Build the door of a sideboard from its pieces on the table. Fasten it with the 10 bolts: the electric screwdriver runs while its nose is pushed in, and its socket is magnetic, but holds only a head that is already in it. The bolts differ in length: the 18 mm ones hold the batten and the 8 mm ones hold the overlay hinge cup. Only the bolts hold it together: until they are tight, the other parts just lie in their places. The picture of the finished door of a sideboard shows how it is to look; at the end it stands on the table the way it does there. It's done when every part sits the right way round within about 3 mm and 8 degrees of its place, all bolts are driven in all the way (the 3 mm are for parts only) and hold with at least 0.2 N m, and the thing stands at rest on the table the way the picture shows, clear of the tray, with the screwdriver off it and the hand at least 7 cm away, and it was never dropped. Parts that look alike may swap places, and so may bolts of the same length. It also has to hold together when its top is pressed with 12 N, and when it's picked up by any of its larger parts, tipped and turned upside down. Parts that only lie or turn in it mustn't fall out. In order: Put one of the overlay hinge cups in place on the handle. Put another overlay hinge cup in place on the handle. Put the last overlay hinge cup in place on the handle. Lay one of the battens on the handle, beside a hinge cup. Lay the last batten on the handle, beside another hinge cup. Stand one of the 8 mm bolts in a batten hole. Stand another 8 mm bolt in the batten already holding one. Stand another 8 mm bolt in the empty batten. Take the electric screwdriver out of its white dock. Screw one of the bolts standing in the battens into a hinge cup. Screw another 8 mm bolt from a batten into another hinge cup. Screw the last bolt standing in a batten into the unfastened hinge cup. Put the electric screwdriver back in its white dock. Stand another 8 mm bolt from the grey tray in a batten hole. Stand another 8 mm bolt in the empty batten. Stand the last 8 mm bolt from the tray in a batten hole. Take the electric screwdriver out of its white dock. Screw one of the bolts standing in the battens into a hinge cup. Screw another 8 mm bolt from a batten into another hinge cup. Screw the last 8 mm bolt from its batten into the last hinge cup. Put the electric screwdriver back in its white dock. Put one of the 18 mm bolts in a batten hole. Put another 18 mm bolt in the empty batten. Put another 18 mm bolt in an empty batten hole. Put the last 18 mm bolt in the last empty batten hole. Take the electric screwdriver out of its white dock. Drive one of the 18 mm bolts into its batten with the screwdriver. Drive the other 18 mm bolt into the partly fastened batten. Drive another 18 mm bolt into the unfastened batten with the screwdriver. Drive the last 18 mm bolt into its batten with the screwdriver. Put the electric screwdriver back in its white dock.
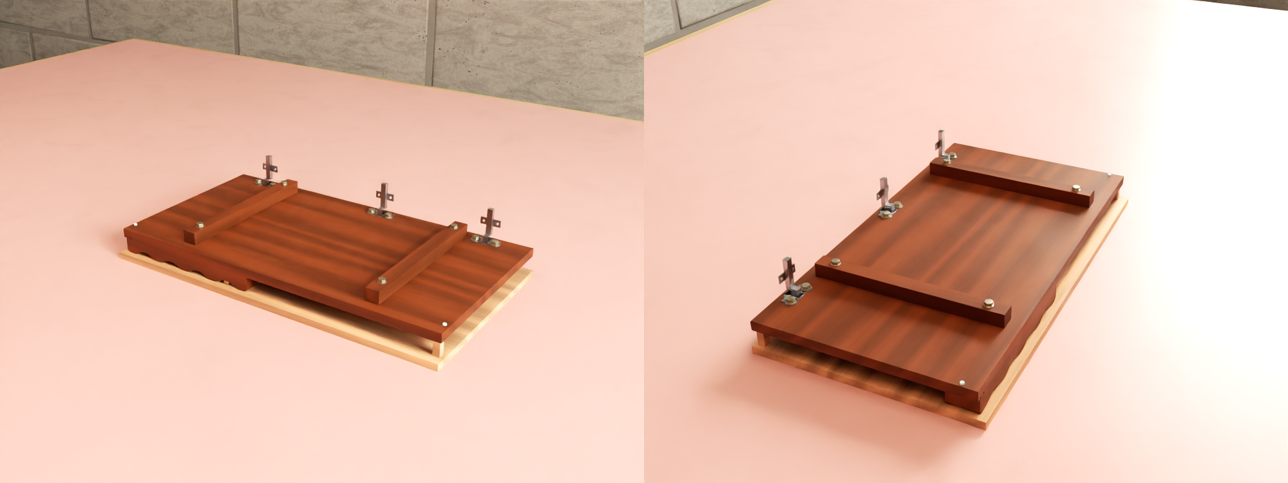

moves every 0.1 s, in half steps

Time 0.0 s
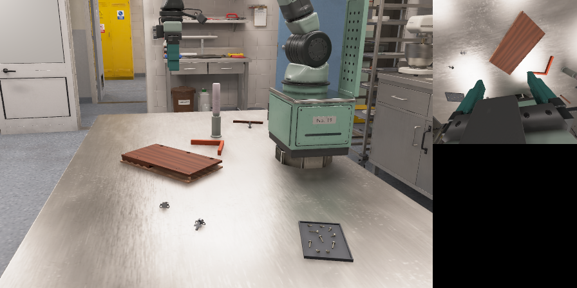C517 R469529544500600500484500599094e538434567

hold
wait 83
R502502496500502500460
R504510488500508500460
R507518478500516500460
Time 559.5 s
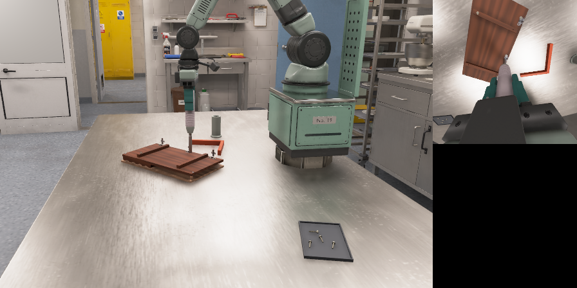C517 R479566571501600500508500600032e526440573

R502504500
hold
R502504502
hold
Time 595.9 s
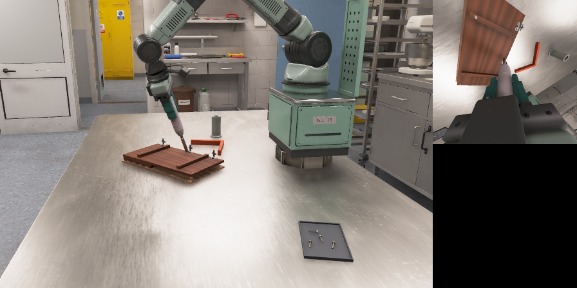C517 R467568560527591532504466594032e512460550

hold
hold
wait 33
R500494500
R502488502498500502500
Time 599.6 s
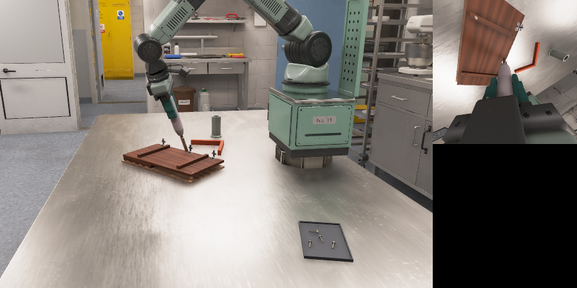C517 R467567560527591532504466594032e512460550

R508480510492500506500
R513474519486500509500
R493472518484500511500
R460476507483500513500
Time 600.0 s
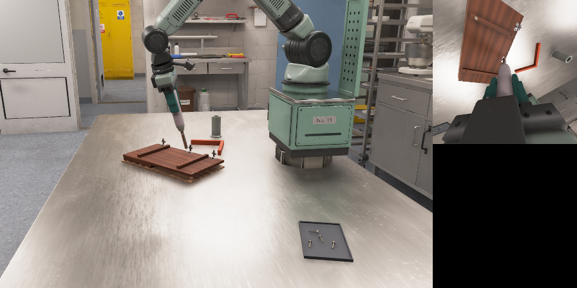C517 R468563562521595524506474597032e516453556

R426482497483500513500
R406484495479502515500
R400484494479502517500
R406484495479500517500
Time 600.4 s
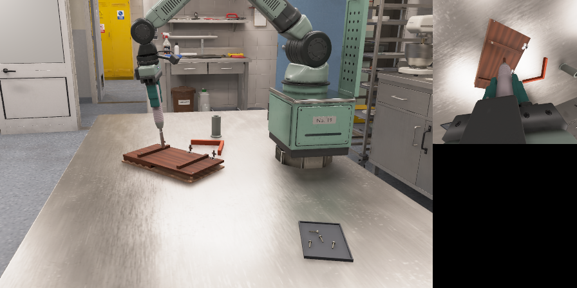C517 R450560562511599511508488599032e511455562

R420490493481498513500
R438496498486498511500
R460502497492500508500
R482506499
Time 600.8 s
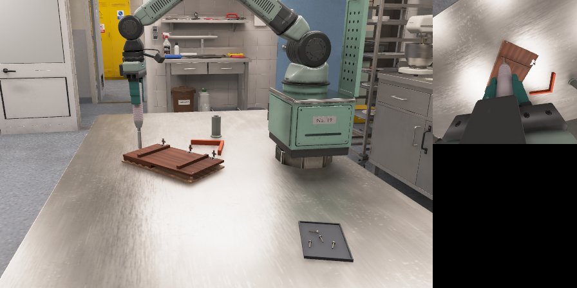C517 R437559561503600500508499600032e506460567

R496506498
hold
hold
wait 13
R502498500
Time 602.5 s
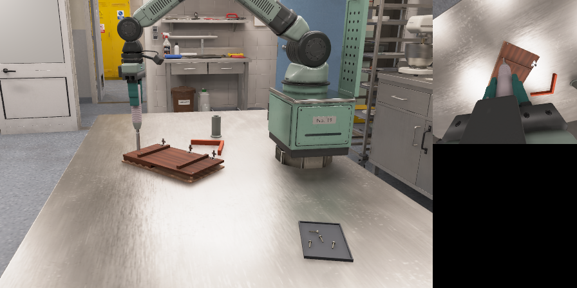C517 R437560561502600500508500600032e506460567

R506500498
R508502496
R510502496
R508502496
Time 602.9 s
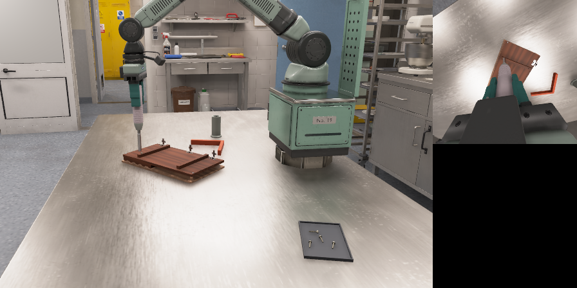C517 R438560560502600500508500600032e507460567

R508504498
hold
R502502500
hold
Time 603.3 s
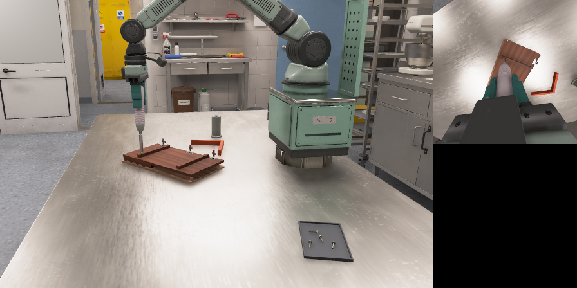C517 R439561560502600500508500600032e507459566

R500502500
hold
hold
R500500500
hold
